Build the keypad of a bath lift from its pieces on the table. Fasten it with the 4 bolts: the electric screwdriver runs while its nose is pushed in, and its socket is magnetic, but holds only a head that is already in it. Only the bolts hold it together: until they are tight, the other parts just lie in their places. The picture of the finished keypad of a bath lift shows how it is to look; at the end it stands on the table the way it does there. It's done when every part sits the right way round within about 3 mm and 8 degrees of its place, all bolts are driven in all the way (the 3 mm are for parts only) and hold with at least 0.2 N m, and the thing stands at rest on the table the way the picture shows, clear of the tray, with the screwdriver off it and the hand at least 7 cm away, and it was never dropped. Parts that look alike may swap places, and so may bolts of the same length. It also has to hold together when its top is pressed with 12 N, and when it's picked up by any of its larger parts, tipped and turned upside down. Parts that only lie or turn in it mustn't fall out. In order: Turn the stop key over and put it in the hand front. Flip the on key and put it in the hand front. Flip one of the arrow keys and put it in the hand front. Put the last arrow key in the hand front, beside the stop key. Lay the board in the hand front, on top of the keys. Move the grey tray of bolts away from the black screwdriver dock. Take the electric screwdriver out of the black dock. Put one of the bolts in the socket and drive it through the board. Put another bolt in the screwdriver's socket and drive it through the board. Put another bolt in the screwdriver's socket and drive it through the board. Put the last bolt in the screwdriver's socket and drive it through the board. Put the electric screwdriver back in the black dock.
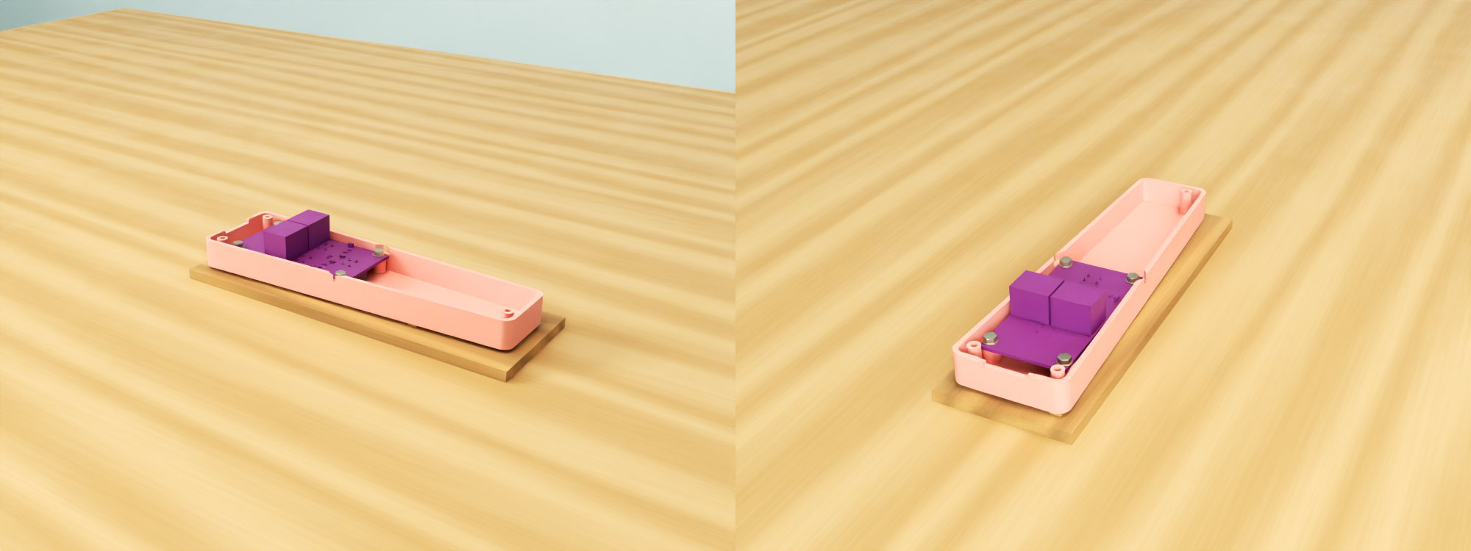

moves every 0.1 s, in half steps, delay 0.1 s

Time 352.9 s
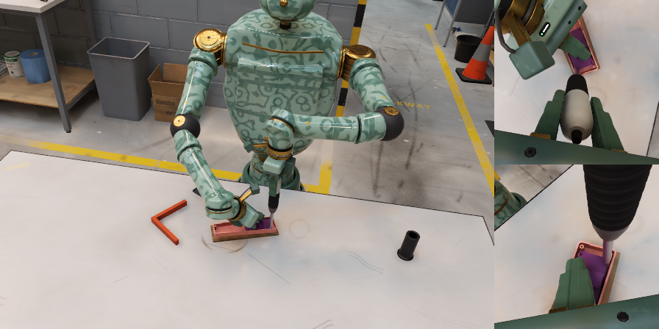C538 R521739486557566550566500425000e461683523 L529707481500600501542500591030e600654491

L500510498
L502510498
hold
L502510500
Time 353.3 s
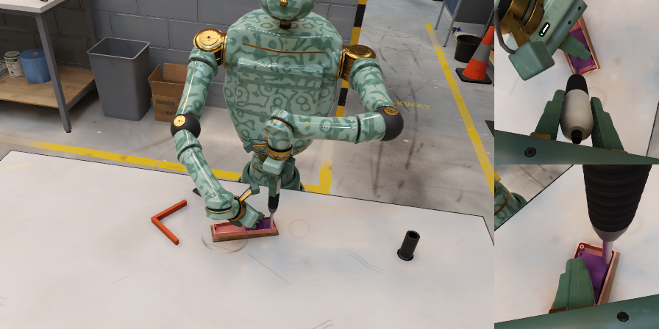C538 R521739486557565550566500425000e461683523 L529707481500600501542500591030e600654491

hold
hold
L502510498
hold
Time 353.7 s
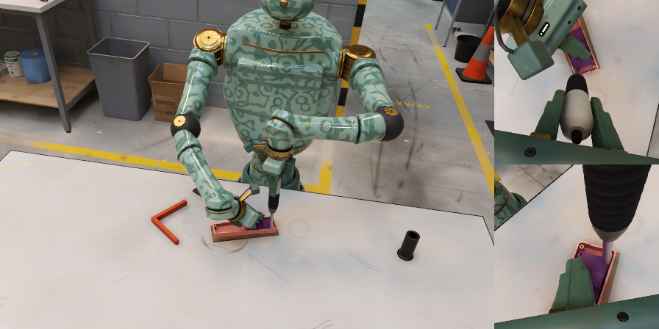C538 R521739486557565550566500425000e461683523 L529708481500600500542500591030e600654491

hold
L502512500
hold
hold
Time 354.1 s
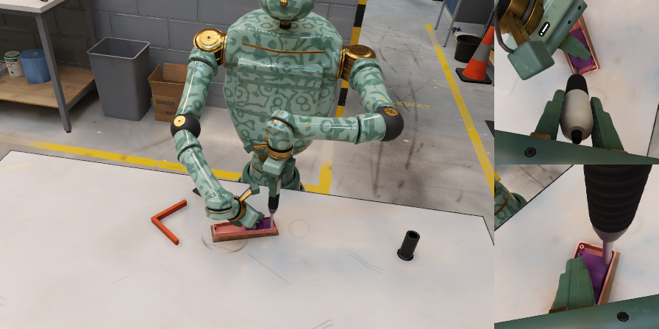C538 R521739486557566550566500425000e461683523 L529708481500600500543500591030e600654491

hold
L502510498
hold
L500510498
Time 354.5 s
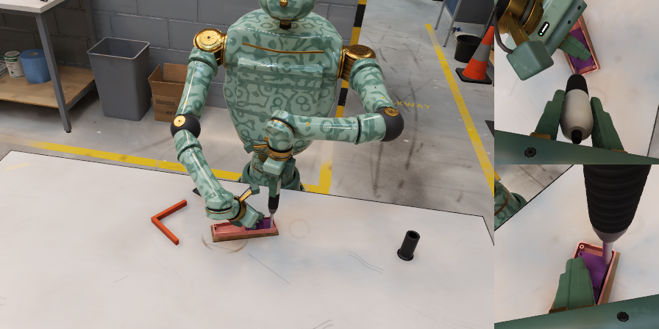C538 R521739486557566550566500425000e461683523 L529708481500600501543500591030e600654491

hold
L502512498
hold
hold
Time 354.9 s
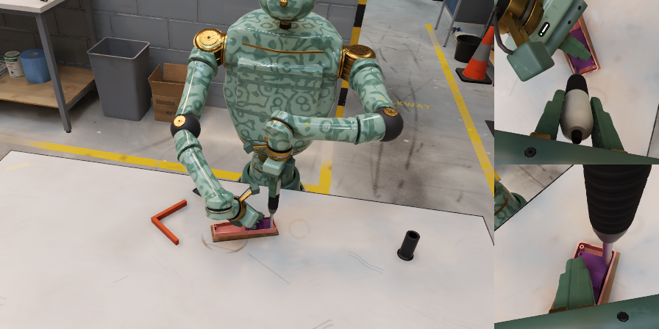C538 R521739486557566550566500425000e461683523 L529708481500600501542499591030e600654491

hold
hold
hold
hold
